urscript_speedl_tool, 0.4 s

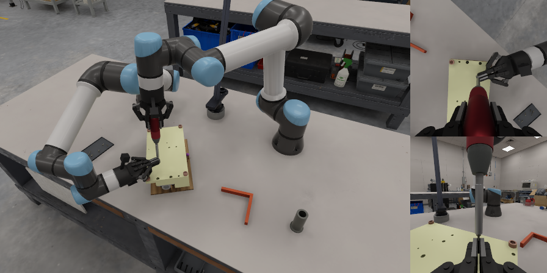R -221 762 653, 84 4 54, 54 -1 -84, 2. L -190 575 673, -9 99 -6, -97 -10 -22, 34. Camera 911, -2 69 72, 100 2 0

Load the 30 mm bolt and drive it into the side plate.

speedl(in_tool([0.000, 0.000, 0.000, 0.00, 0.00, 0.00]), a=5) # right
rq_move(255) # right
speedl(in_tool([0.002, 0.004, 0.003, 0.01, -0.03, 0.22]), a=5) # left
rq_move(184) # left
